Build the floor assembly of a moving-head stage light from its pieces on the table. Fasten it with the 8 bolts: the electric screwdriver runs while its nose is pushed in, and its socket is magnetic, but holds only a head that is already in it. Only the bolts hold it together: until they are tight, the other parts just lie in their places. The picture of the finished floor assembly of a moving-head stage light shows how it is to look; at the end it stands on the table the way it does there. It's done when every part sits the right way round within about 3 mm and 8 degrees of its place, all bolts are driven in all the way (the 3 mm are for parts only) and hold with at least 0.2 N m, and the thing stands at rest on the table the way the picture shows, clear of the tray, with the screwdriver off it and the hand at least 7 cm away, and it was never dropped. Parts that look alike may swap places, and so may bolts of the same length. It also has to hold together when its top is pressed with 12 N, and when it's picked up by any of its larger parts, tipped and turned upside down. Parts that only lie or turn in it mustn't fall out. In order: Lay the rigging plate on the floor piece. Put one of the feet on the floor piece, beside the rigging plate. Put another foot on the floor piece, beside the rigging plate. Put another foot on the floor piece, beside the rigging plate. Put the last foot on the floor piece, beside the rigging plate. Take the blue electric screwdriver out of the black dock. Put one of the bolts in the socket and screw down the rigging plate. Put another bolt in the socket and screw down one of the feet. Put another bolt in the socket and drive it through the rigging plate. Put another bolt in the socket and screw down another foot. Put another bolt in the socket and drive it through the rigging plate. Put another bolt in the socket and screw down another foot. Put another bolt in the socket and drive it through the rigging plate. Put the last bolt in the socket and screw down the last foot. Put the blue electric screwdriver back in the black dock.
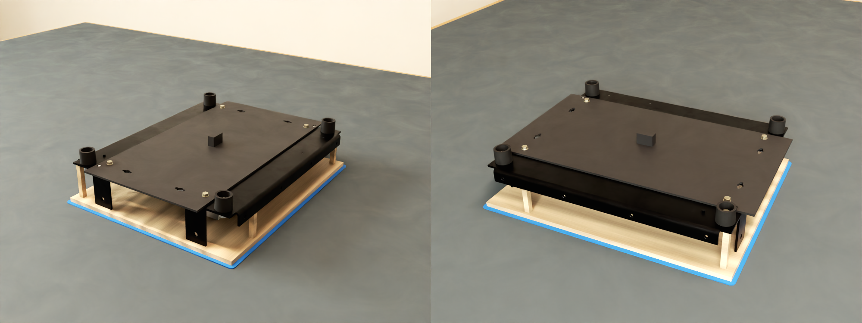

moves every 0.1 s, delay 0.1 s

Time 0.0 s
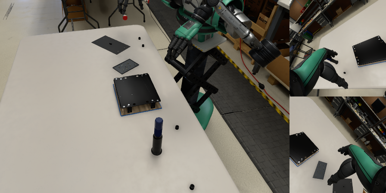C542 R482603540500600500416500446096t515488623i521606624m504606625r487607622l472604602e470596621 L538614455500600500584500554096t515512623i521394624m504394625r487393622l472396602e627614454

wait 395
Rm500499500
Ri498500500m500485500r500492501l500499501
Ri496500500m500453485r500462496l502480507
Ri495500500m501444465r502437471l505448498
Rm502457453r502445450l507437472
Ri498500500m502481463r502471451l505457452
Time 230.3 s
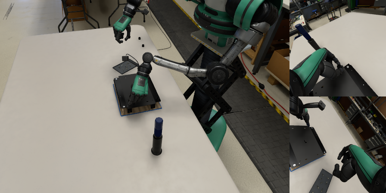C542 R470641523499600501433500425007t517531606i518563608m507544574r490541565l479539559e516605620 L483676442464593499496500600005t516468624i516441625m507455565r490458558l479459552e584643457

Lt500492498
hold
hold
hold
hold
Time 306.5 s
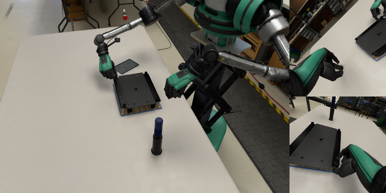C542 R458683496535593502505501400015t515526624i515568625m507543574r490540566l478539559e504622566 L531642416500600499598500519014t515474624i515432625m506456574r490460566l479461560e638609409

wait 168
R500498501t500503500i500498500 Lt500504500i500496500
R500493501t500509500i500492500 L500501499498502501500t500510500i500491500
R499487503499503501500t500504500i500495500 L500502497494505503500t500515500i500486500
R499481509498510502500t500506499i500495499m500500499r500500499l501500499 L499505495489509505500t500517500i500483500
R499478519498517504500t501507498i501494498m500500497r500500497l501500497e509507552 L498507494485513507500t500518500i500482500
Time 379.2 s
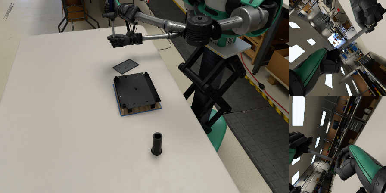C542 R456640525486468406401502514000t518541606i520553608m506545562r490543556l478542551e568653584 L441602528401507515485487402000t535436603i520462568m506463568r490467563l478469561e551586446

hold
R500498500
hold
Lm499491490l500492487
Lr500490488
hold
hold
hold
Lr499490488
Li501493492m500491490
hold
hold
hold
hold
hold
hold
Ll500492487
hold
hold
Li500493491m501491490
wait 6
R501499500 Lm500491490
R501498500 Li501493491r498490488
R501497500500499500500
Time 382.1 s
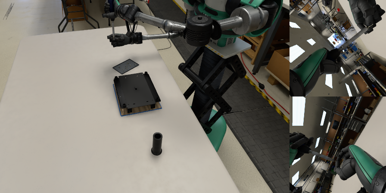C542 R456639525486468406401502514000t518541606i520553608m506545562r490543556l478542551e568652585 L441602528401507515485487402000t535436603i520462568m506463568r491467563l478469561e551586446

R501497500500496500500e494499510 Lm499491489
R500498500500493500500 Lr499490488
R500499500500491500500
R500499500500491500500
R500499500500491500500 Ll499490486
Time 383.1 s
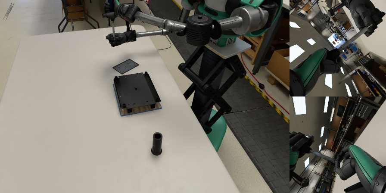C542 R456638525513468406401502486000t518541606i519553608m506545562r490543556l478542551e555650594 L441602528401507515484487402000t535436603i520462568m505463568r490467563l478469561e551586446

R500499500500488500500
R500499499500487500500i501495497 Lr500490488
R499499499501487500500e476491507
R499499499501487500500 Lm501491490
R499499500500487500500
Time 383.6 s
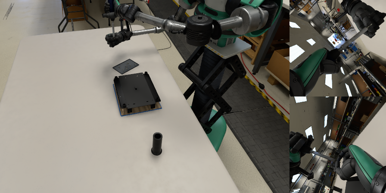C542 R457638525534468411407502464000t518541606i519553608m506545562r490543556l478542551e543646596 L441601528401507515485487402000t535436603i520462568m505463568r491467563l478469561e551586446

R500499500500487500500
R500499500500487501500 Lm500491490
R500499499500487501500
R499499499500487500500 Lr499490488
R499499500501488500500
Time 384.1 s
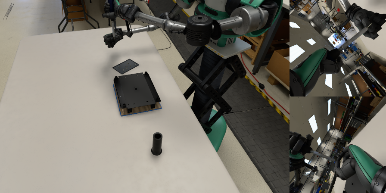C542 R457638525554468422418501443000t519541606i519553608m506545562r490543556l478542551e531642594 L441602528401507515485487402000t535436603i520462568m506463568r491467563l478469561e551586446

R500499500501489500500
R500499499500489500500
R500499499500490500500 L501499500500500500500
R500499499500490501500
R500499500500491501500
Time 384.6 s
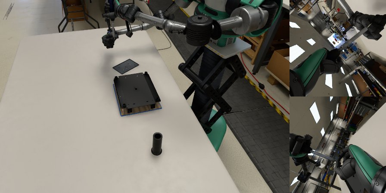C542 R458638526569468435432502427000t519541606i519553608m506545562r490543556l478542551e522638590 L441601528401506515485487402000t535436603i520462568m506463568r491467563l478469561e551586446

R500499499500491500500
R500499499501491500500
R500500500501492500500 L500499500m499491490
R500501500
R500502500
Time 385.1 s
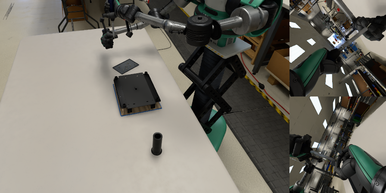C542 R458638526577468445442502418000t519541606i519553608m506545562r490543556l478542551e514633585 L441602528401506515485487402000t535436603i520462568m505463568r491467563l478469561e551586447

hold
R501501500 Lm500491490l499490487
R501500499
Li501493492r498490488
hold
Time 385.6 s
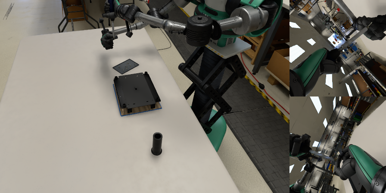C542 R458639526577468445442502418000t519541606i519553608m506545562r490543556l478542551e514633584 L441601528401506515485487402000t535436603i520462568m505463568r490467563l478469561e551586446

Rt500505497
hold
Lr499490488
hold
R500501500
R500502500
R501502500 Li501493491
R501502500
Lr500490488
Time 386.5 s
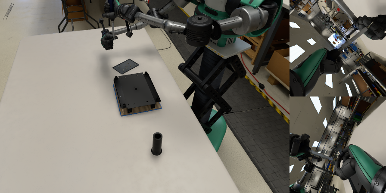C542 R458640526577468444442502419000t519541606i519553608m506545562r490543556l478542551e514633584 L441602528401506515485487402000t535436603i520462568m505463568r490467563l478469561e551586446

Lm501491490
hold
hold
Lm500491490
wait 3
Lr499490488
Rt499505497
hold
hold
Lm499491490l500490487
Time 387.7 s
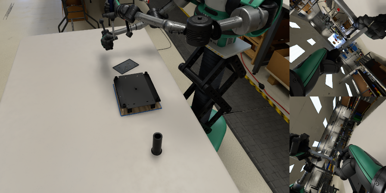C542 R458640526577468445442502419000t518541606i519553608m506545562r490543556l478542551e514633584 L441601528401506515485487402000t535436603i520462568m506463568r491467563l478469561e551586446

Ll499490487
hold
Ll500490487
Ll499491487
Lm500491490l500490487
Lr498490488l500492487
hold
hold
hold
Ll499492487
hold
Lr499490488
hold
hold
hold
Lr500490488l501492487
Ll500492487
Lm501491490
hold
hold
Lm500491490
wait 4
Lr499490488
hold
hold
Lm499491490
Li500493491l500492488
hold
hold
Lr498490488
hold
hold
Li501493491m500491490
hold
Ll501492487
Lr499490489
hold
hold
Lr500490488
Lm501491490
hold
hold
Ll500492488
Lm500491490r499490488
R500499500
R499497501
R499496502
R500496501 Li501493491l499492488
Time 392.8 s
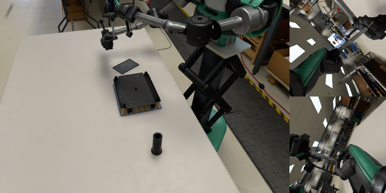C542 R457639526577468445442502418000t518541606i519553608m506545562r490543556l478542551e514633584 L441601528401506515485487402000t535436603i520462568m506463568r491467564l478469561e551586446

hold
Lm499491490
hold
hold
hold
Ll500492487
hold
Lm500491490
hold
Lr498490488
hold
hold
hold
hold
Lr499490488
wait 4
Lr500490487
hold
Lm501491490
hold
hold
Lm500491490r499490488
R500498500
R500497501
R501497501500502500500
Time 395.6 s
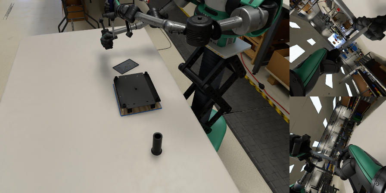C542 R457638526577468445442502418000t518541606i519553608m506545562r490543556l478542551e514633584 L441601528401506515485487402000t535436603i520462568m506463568r491467563l478469561e551586446

R501498501500505500500
R501498500500508500500
R501498501500509500500
R501499501500510500500
R501499501500510500500e517508514 Lm499491490
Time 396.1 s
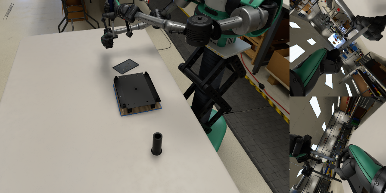C542 R457638526570468436433502425000t517541606i519553608m506545562r490543556l478542551e521637590 L441601528401506515485487402000t535436603i520462568m506463568r491467563l478469561e551586447

R501499500500510500500
R502499501500510500500
R502499501500511499500
R501499500500512499500
R501500500500513500500 Lm500491490
